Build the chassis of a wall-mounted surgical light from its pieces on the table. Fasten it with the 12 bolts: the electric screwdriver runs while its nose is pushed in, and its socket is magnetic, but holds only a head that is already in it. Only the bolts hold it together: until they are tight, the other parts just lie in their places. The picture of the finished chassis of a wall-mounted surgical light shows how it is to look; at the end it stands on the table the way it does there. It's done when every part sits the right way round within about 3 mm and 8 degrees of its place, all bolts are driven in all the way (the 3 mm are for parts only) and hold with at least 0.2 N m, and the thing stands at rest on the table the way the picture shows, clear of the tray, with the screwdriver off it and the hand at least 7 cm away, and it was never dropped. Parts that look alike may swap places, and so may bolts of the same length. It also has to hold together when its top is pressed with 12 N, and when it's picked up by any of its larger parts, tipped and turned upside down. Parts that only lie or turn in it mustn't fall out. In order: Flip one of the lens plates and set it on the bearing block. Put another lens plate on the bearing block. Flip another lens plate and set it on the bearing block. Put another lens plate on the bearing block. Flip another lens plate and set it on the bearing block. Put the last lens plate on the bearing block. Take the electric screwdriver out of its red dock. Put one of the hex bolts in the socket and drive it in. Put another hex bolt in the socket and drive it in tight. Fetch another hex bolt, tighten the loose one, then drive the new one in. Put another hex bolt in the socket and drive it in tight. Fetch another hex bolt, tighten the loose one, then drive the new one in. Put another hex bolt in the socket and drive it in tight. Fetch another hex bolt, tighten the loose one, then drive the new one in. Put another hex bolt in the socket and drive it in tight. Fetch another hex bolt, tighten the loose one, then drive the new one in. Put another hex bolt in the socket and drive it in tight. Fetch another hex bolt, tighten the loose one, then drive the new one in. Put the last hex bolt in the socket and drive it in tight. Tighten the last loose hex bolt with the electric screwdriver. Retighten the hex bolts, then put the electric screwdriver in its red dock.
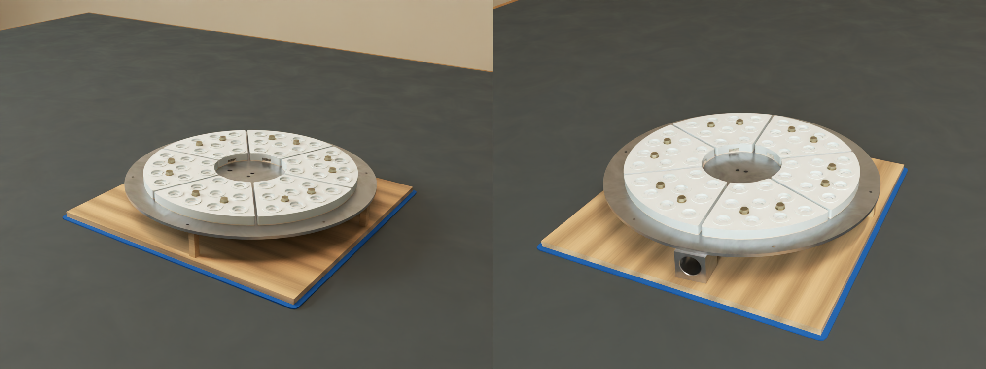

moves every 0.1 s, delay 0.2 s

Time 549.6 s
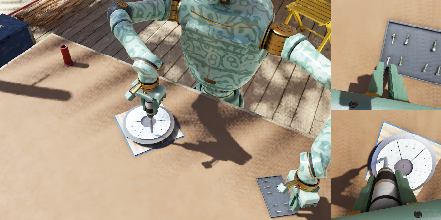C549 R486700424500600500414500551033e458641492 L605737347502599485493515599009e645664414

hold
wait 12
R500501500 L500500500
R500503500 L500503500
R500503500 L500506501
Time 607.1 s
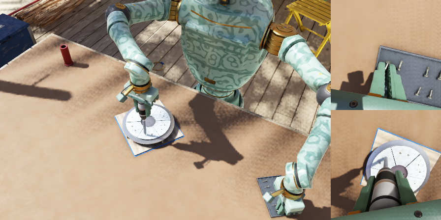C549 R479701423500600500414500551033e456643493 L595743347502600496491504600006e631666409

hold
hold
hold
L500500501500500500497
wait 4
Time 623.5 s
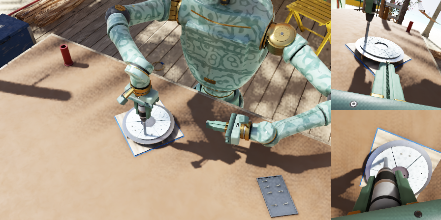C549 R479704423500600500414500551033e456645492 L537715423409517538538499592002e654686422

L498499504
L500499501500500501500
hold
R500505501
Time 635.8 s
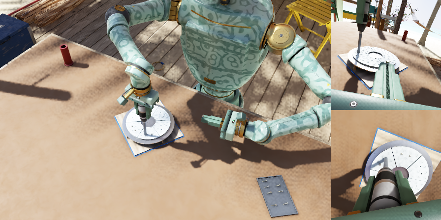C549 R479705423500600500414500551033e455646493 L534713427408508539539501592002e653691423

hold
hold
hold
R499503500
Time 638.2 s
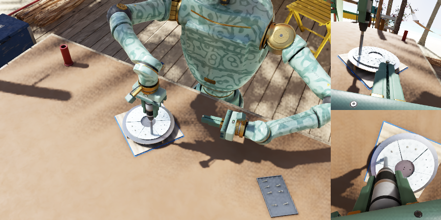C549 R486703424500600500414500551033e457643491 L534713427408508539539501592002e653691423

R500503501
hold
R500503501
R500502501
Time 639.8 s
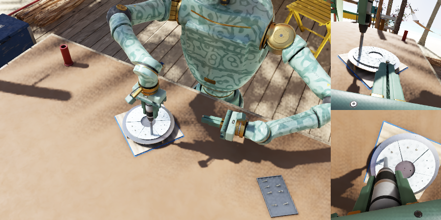C549 R486704424500600499414501551033e457644491 L534713427408508539539501592002e653691423

R500505501
hold
hold
hold
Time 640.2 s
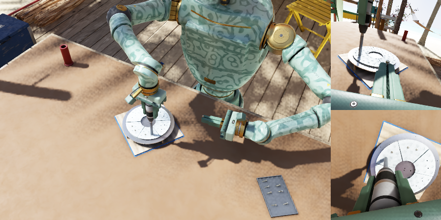C549 R486705424500600499414501551033e457645491 L534713427408508539539501592002e653691423

hold
hold
hold
hold
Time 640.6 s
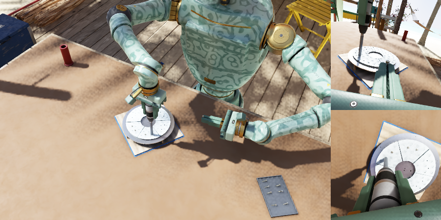C549 R486705424500600499414501551033e457645491 L534713427408508539539501592002e653691423

hold
hold
hold
hold
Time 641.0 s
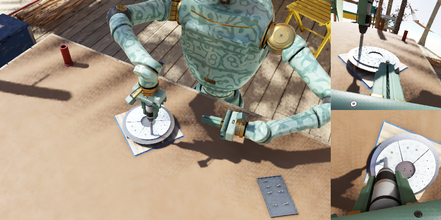C549 R486705424500600499414501551033e457645491 L534713427408508539539501592002e653691423

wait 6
R500503501
R500501501
R500498501
R500494501
R500489501
R500483501
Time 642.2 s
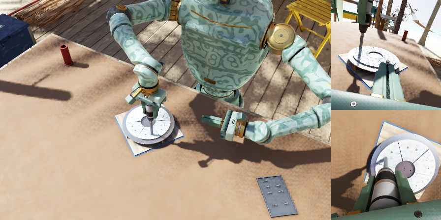C549 R486704424500600499414501551033e457644491 L534713427408508539539501592002e653691423

R502478501
R506476501
R511471501
R518468502
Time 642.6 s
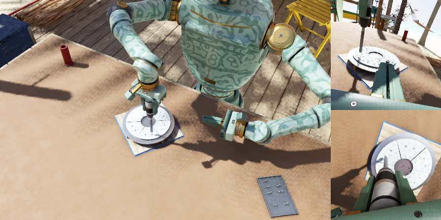C549 R486698424500600500414500551033e458641492 L534713427408508539539501592002e653691423

R527467503
R536471504
R543476505
R547482505
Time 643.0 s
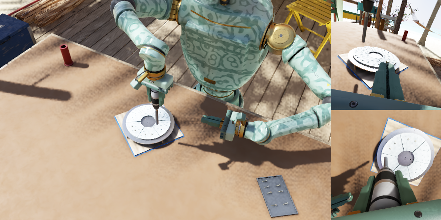C549 R493686424500600500414500551033e463633491 L534713427408508539539501592002e653691423

R546486506 L498500502
R544490506 L494500503
R537494505 L489501505
R529498505 L484501507e487502493
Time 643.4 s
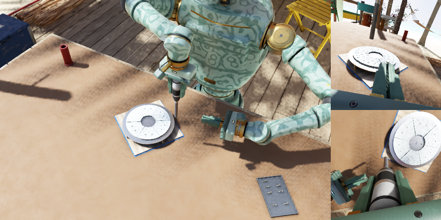C549 R512678426500600500414500551033e473626488 L534713427408507539539501592002e652691423

R520499504 L484501507
R512500503 L487500506
R507500501 L493501504
L497500502
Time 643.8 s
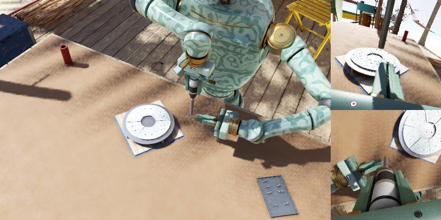C549 R524677427500600500414500551033e481624486 L528714429408507539539501592002e648692421

hold
hold
hold
hold
hold
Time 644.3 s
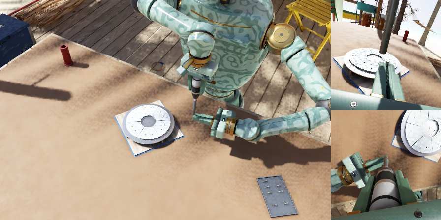C549 R526677427501600500414500551033e482624486 L526714430408508539539501592002e646693420

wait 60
R501499502
R501500504
R501502506
R502503507
R502505507
R501505504
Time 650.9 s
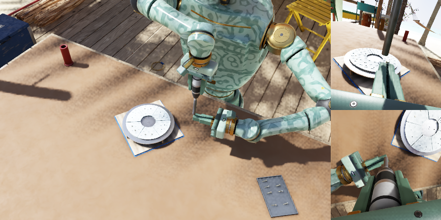C549 R527678428501600500414500551033e481624486 L526714430408508539539501592002e646693420

R500506502 L500499501
R500506501
R500506501
R500506501
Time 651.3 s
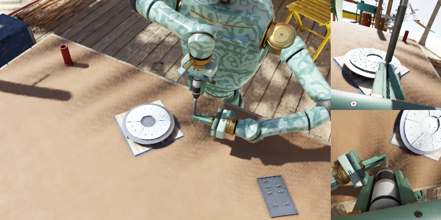C549 R527681430501600500414501551033e480625486 L526714430408508539539501592002e646693420

hold
R500503501500500501490
R500502501500500501490
R501502501500500500490
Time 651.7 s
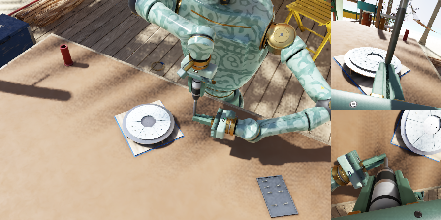C549 R527682430501600500414501551033e479625486 L526715430408508539539501592002e646693420

R500502501500500500490
hold
R500500501
R500498501
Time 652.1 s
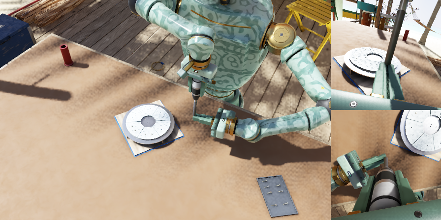C549 R527682430501600500414501551033e479625486 L526714430408508539539501592001e646693420

R500497501
hold
hold
hold
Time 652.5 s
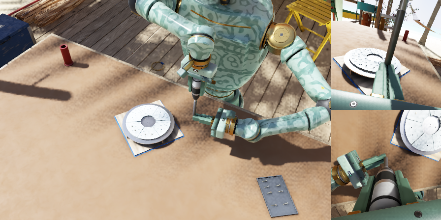C549 R527681430501600500414501551033e479625486 L526714430408508539539501592001e646693420

hold
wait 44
L500499501500500500508
hold
L501500500
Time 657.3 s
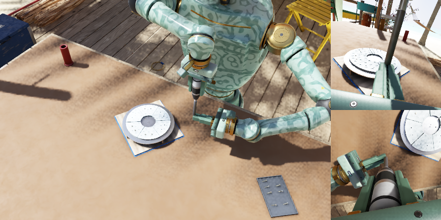C549 R527681430501600500414501551033e479625486 L526714430408508539539501592006e646693420

L504500499
L508499498
L513499496501500499500
R500499501 L517499493502500498500
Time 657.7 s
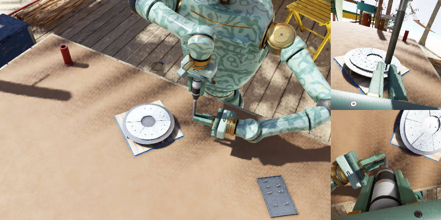C549 R527682430501600500414501551033e479625486 L527714430408508539539501592008e647693420

R496501502 L519500491505499495500
R489503503 L518501490508498492500
R478507504 L515502490511497490500
R468511506 L512502490512497488500
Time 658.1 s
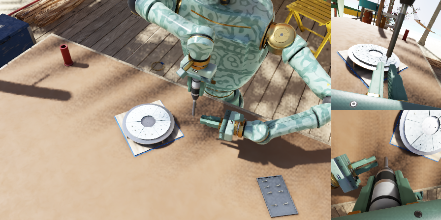C549 R526682430501600500414501551033e479625486 L534714426408511538538494592008e652689422

R460515508 L511503490513496487500
R456516508 L510503490513496487500
R459517508 L511503490513496487500
R466517507 L511504490514496487500
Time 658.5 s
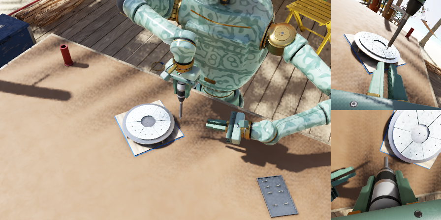C549 R512688433501600500414501551033e468628490 L539716422409520536530472591008e655683422

R478516505 L511504490514496487500
R488514503 L511503490513496487500
R495511502 L511503490513495487500
R498507501 L511503490513495487500
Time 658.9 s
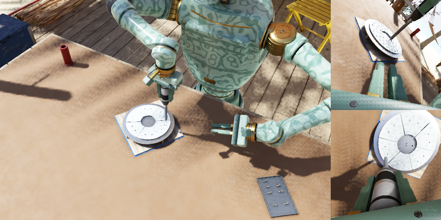C549 R499695436501600500414501551033e458634496 L543718417412530536517450585008e657678422

R500504501 L511503490512493487500
R500503501 L512504490512492487500
L512504490512492487500
R500500500 L511503489511492487500
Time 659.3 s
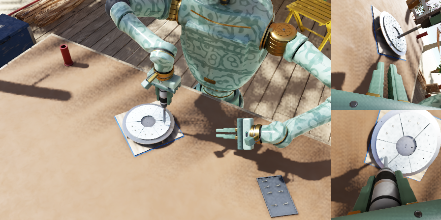C549 R498699436501600500414500551033e457636496 L548719412415541534498434575008e657673422

L511503489511491487500
L511503490512491488500e500489499
L512503490512491488500
L511503490511491487500
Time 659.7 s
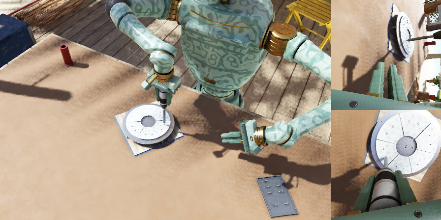C549 R498700436501600500414500551033e456637495 L553721407420551532476424561008e658670422

L511503491511491487500
L511503490511490488500
L512503489510489488500
L512503490510489488500
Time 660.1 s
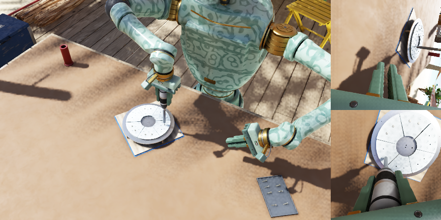C549 R498700436501600500414501551033e456637495 L557723403426560531455422544008e658666421

L512503490509488488500
L512503490509487488500
L512503490508487489500
L512503490508487489500
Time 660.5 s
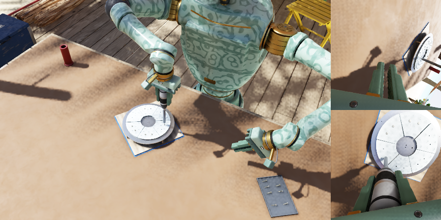C549 R498700436501600500414501551033e456637495 L563725398432568527436427523008e658664421

L512502489508487489500
L512502489509487488500
L512503490509487488500
L511503491508487489500
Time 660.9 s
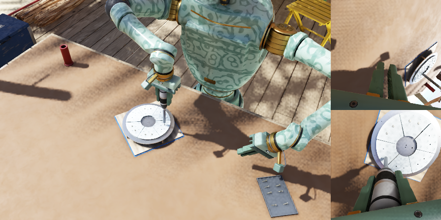C549 R498700436501600500414501551033e456637495 L568726393439576523423437501008e658662421

L512503490507486489500
L512503490507486490500
L512503490506485490500
L512503490505484490500
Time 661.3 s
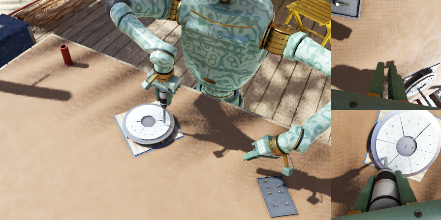C549 R498700436501600500414501551033e456637495 L573728389447582521415451478008e656660420

L512502489504484490500
L512502489504484490500
L512502490504484490500
L512502490504484490500
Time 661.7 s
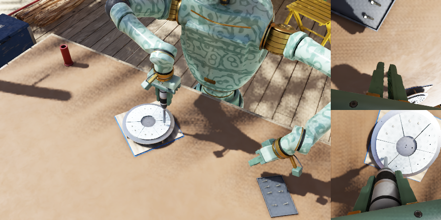C549 R498700436501600500414501551033e456637495 L578729384455588516417466456008e656659420

L512502490505484490500
L513502490505484490500e495500497
L513502490504484491500
L513503490503484491500
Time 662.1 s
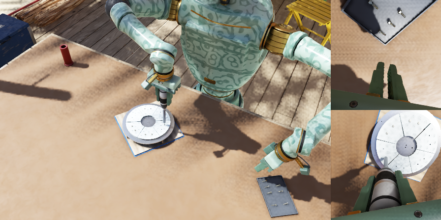C549 R498700436501600500414501551033e456637495 L583730380465593513426481435008e654657419

L512503489501483491500
L511502489500483492500
L512501490500483492500
L512501490500483492500
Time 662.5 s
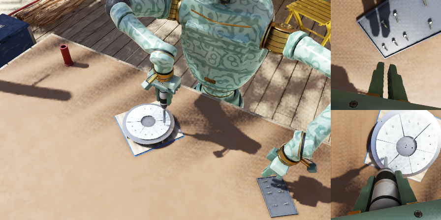C549 R498700436501600500414500551033e456636495 L588732375475596509443492418008e652657418

L512501489500482492500
L512502489500482492500e496502497
L513502489499483492500
L512502490499483492500
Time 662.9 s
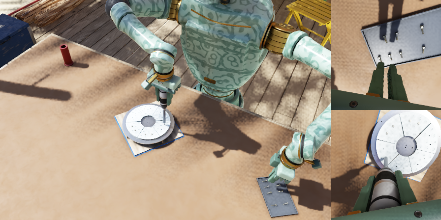C549 R498700436501600500414501551033e456636495 L593732371484599503465498406008e651656417

L511502491500484493500
L511505493500485493500
L509508494500489495500
L506509496500492496500
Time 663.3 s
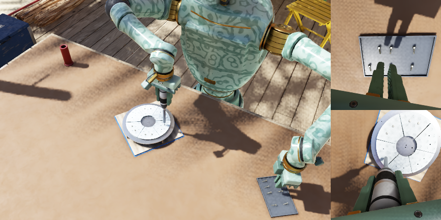C549 R498699436501600500414501551033e456637495 L598734367494600500488500401008e648657416

L503508498
L501507500
L500504501499500500500
hold
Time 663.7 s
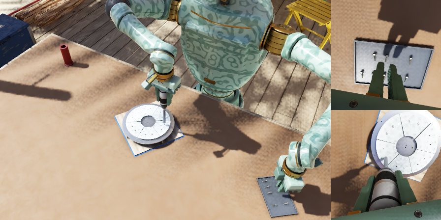C549 R498700436501600500414501551033e456637495 L600737365499600500498500400008e646658414

hold
hold
hold
hold
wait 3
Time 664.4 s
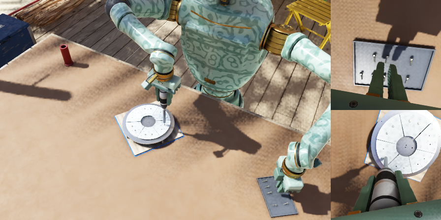C549 R498700436501600500414501551033e456637495 L600738365499600499498499400008e646658414

hold
hold
hold
hold
hold
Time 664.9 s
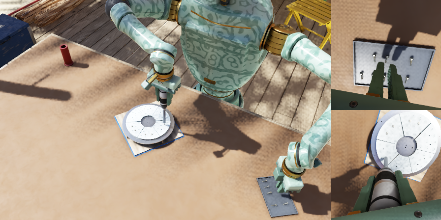C549 R498700436501600500414501551033e456637495 L600738365499600499498499400008e646658414

hold
hold
hold
hold
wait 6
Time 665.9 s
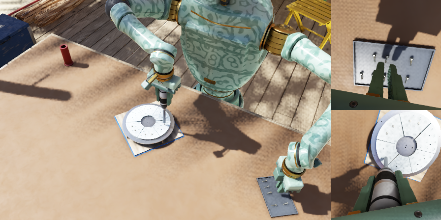C549 R498700436501600500414501551033e456637495 L600738365499600499498499400008e646658414

hold
hold
hold
hold
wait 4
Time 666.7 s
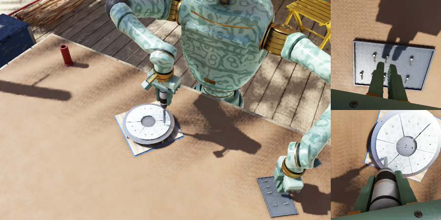C549 R498700436501600500414501551033e456637495 L600738365499600499498499400008e646658414

hold
hold
hold
hold
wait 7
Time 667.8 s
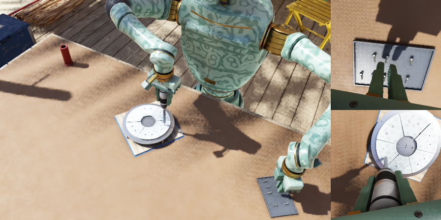C549 R498700436501600500414501551033e456637495 L600738365499600499498499400008e646658414

hold
hold
hold
hold
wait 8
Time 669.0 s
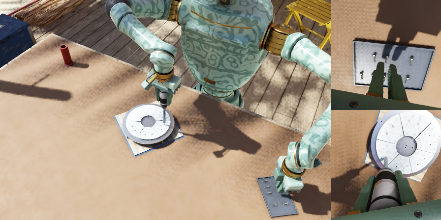C549 R498700436501600500414501551033e456637495 L600738365499600499498499400008e646658414

hold
hold
hold
hold
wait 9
